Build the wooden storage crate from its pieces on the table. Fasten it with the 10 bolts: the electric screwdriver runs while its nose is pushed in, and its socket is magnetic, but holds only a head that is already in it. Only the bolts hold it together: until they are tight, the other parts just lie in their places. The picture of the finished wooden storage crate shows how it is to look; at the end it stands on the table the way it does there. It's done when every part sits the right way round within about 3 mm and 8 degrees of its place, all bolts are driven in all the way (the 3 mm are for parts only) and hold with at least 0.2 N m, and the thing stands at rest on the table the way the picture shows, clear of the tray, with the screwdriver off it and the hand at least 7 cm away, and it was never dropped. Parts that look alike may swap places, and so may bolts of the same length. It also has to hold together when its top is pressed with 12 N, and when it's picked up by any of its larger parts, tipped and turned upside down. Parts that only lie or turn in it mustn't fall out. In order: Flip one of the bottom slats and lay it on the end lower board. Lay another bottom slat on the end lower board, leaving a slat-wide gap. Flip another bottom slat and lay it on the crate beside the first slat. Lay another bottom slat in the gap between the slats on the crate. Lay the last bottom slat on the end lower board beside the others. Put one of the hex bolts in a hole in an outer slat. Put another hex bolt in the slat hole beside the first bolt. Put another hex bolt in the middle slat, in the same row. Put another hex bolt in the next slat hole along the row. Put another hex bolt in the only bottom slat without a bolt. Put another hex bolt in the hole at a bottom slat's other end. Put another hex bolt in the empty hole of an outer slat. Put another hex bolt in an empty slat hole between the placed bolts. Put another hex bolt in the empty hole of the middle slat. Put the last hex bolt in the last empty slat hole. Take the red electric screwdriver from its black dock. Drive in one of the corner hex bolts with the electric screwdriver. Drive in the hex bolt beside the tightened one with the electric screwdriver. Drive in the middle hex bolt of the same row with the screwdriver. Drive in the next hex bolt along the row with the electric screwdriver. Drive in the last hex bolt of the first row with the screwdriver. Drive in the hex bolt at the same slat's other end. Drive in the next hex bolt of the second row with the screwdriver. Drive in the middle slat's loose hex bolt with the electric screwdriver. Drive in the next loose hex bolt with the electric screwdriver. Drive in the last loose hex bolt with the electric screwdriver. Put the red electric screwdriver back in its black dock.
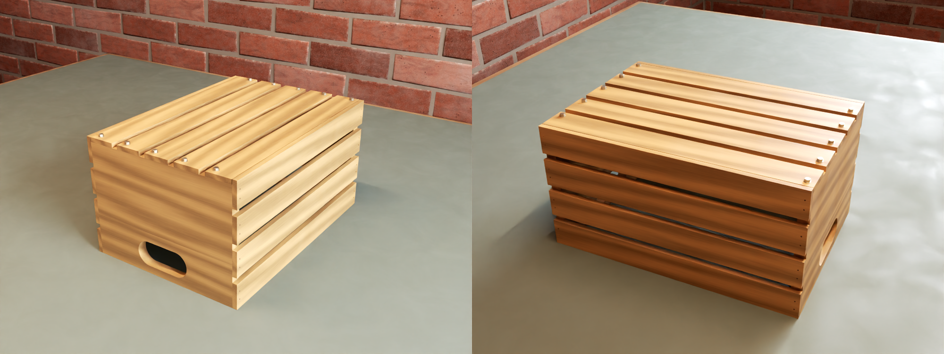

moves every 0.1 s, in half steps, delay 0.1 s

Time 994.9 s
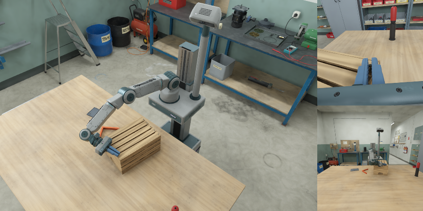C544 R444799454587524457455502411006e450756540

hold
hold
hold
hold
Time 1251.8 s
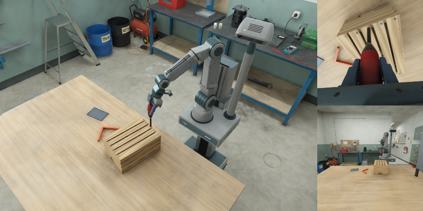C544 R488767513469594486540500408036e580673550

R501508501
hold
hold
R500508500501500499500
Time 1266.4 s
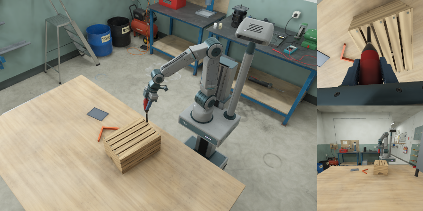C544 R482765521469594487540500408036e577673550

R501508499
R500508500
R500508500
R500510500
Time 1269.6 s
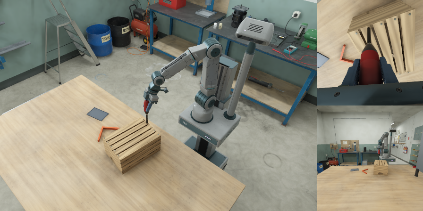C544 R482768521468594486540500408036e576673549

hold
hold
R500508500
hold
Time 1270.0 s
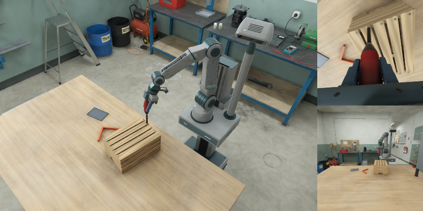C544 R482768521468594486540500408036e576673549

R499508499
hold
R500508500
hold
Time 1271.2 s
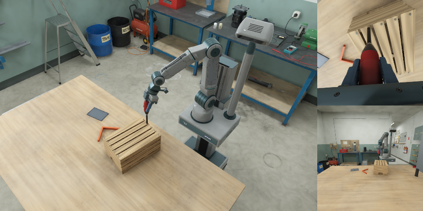C544 R482768521468594486540500408036e576673549

hold
hold
hold
hold
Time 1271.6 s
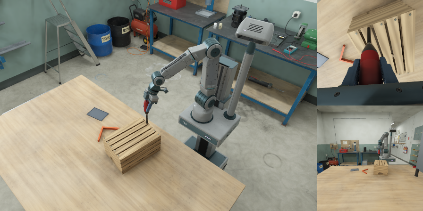C544 R482768521468594486540500408036e576673549

hold
hold
hold
hold
hold
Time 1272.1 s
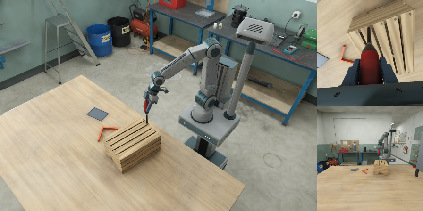C544 R482768521468594486540500408036e576673549

hold
hold
hold
hold
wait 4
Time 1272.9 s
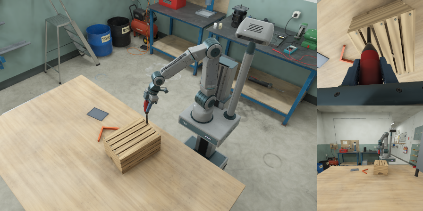C544 R482768521468594486540500408036e576673549

hold
hold
hold
hold
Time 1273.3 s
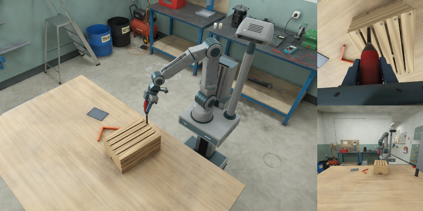C544 R482768521468594486540500408036e576673549

hold
hold
hold
hold
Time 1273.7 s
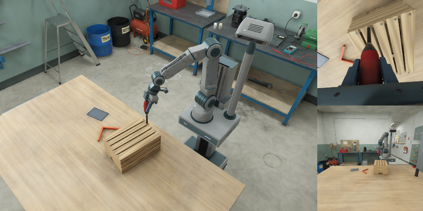C544 R482768521468594486540500408036e576673549

hold
hold
hold
hold
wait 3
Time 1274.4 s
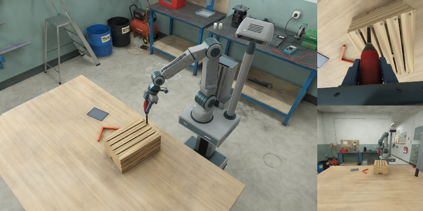C544 R482768521468594486540500408036e576673549

hold
hold
hold
hold
hold
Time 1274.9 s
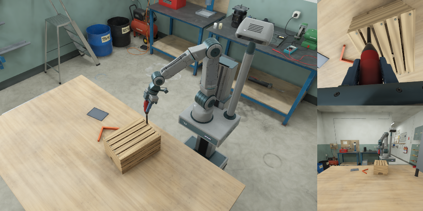C544 R482768521468594486540500408036e576673549

hold
hold
hold
hold
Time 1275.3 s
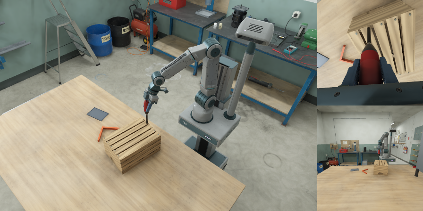C544 R482768521468594486540500408036e576673549

hold
hold
hold
hold
hold
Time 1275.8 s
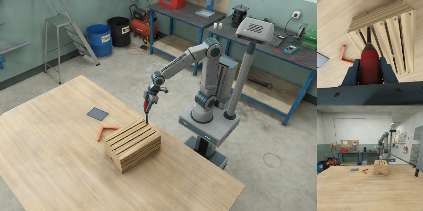C544 R482768521468594486540500408036e576673549

hold
hold
hold
R500498500
R500472500
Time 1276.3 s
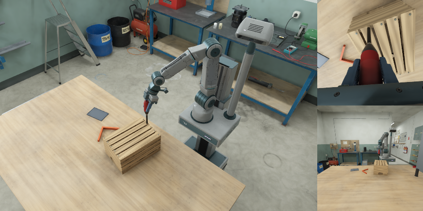C544 R482768521468594486540500408036e576673549

R497458506
R492466514
R482488525
R474502533
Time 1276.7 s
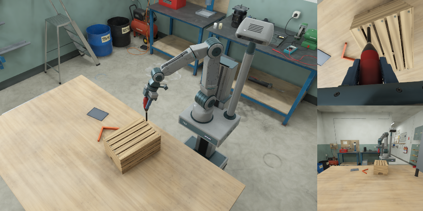C544 R480763524469594486540500408036e577673550

R473504535
R478502529
R485502519
hold
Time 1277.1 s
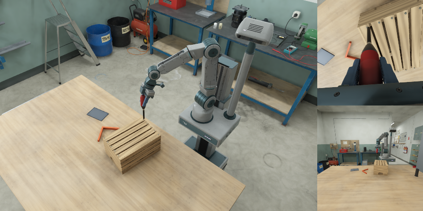C544 R475764529469594486540500408036e574673548

hold
hold
R500498500
hold
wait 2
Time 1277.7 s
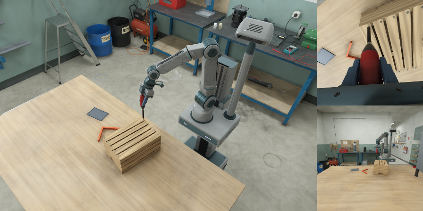C544 R475764530469594486540500408036e574673548

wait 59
R500502500
R501508499
R501512499
R500512500499500499500
R500510500
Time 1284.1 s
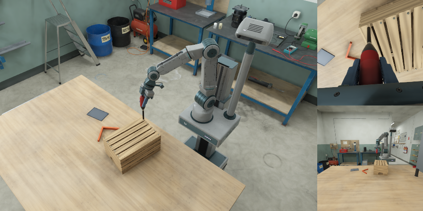C544 R475766529469594486540499408036e573673548

R501510501
R501512499
R501514499501500499500
hold
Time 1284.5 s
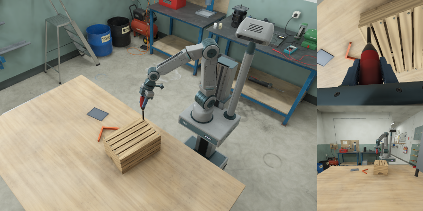C544 R475767529468594486540500408036e572673548

R503512500
hold
hold
hold
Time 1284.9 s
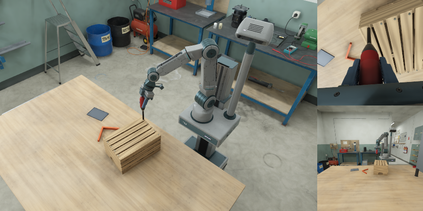C544 R475767529468594486540500408036e572673547

R501508499
hold
hold
R501508499
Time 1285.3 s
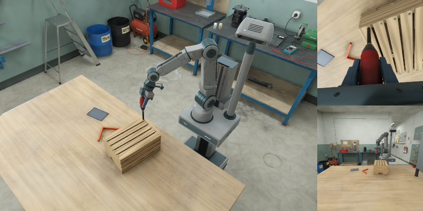C544 R475768529468594486540500408036e572673547

hold
hold
R500508500
hold
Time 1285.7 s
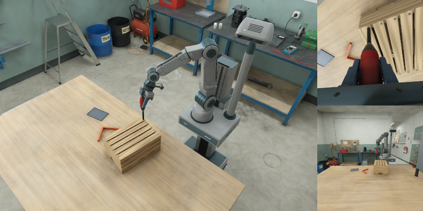C544 R475768529469594486540500408036e572673547

hold
R501510499
hold
hold
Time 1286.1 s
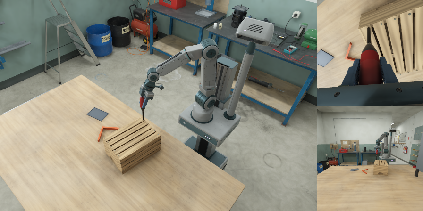C544 R475768529469594486540500408036e572673547

hold
hold
hold
R500510500
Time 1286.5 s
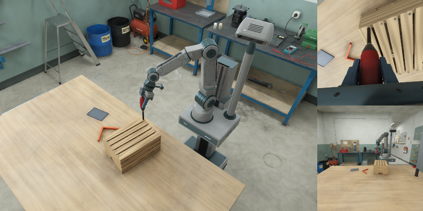C544 R475768529469594486540500408036e572673547

hold
hold
R501510499
hold
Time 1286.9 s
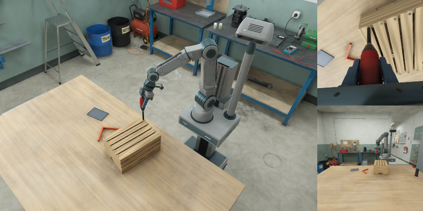C544 R475768529469594486540500408036e571673547

hold
hold
hold
hold
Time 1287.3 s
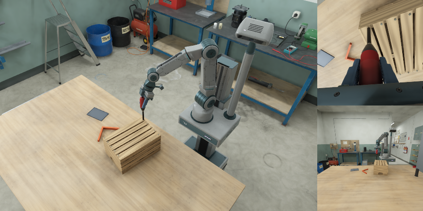C544 R475768529469594486540500408036e571673547

hold
hold
hold
hold
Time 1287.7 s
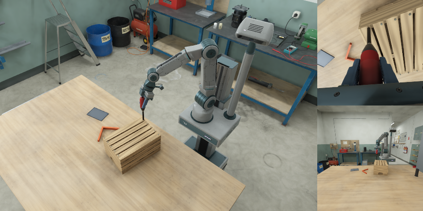C544 R475768529469594486540500408036e571673547

hold
R500510500
hold
hold
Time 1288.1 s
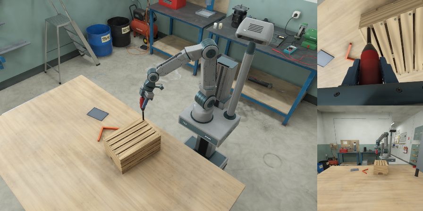C544 R475768529469594486540500408036e571673547

hold
R503508500
hold
hold
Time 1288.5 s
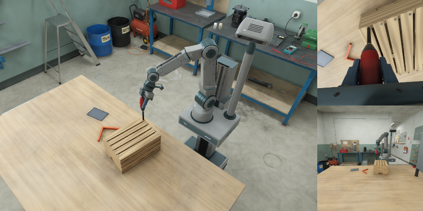C544 R475769530468594486540500408036e571673547

hold
hold
hold
hold
